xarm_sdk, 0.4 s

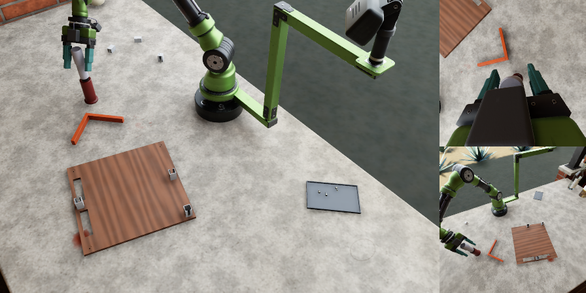R 354 -295 160, 44 37 -82, 64 -77 0, 62. Camera 659 857 970, -41 -54 -74, -79 61 0
arm.set_servo_cartesian([353.6, -295.1, 160.1, 179.9, -35.3, 40.1])
arm.set_gripper_position(562)

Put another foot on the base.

arm.set_servo_cartesian([343.2, -303.5, 164.7, 179.9, -35.3, 40.1])
